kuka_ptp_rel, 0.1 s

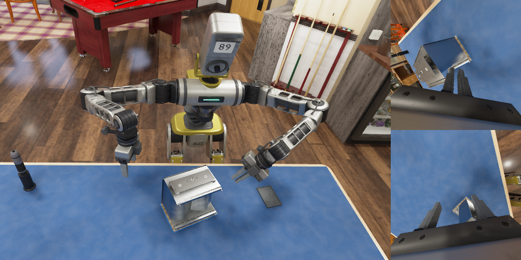R joints 105 70 -87 104 -81 105 -38, 404 -352 1023, 1 0 -100, -95 30 0, 72. L joints 105 43 -110 103 -52 53 10, 429 65 950, -8 -59 -80, 53 66 -53, 10. Torso joints 364. Base. Camera 1084 -290 1759, -75 18 -63, 15 98 11

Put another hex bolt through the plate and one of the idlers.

R: PTP_REL {A1 0.10, A2 -0.08, A3 0.03, A4 -0.10, A5 0.06, A6 0.13, A7 0.00}
R: GRIP(71.2)
L: PTP_REL {A1 1.82, A2 1.23, A3 -2.72, A4 1.40, A5 -1.81, A6 0.48, A7 5.88}
L: GRIP(9.8)
SET_torso({t1 -1.0})
